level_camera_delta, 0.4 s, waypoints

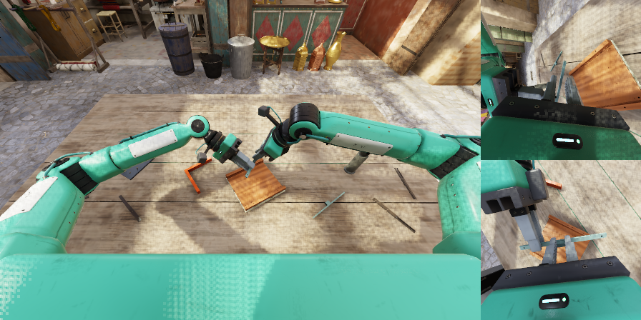R 61 451 374, -47 86 21, 42 1 91, 17. L 30 464 332, 78 50 -36, -46 86 21, 19. Base. Head 0 52. Camera 632, 0 79 61, 100 0 0

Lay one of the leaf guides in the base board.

R501500500500500500484 L486491506500500500500 B500500500 E500500
